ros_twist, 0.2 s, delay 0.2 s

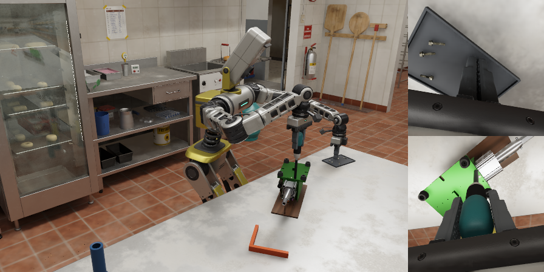R 454 -236 263, 1 0 -100, -27 -96 0, 35. L 519 306 15, 1 -1 -100, 7 100 -1, 2. Base. Camera 799 -1554 798, -48 81 -35, 86 51 -1

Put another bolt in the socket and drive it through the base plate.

right_twist: {linear: {x: 0.000, y: 0.000, z: 0.000}, angular: {x: 0.00, y: 0.00, z: 0.00}}
right_gripper: {position: 0.025}
left_twist: {linear: {x: 0.000, y: 0.000, z: 0.000}, angular: {x: 0.00, y: 0.00, z: 0.00}}
left_gripper: {position: 0.003}
cmd_vel: {linear: {x: 0.000, y: 0.000}, angular: {z: 0.00}}
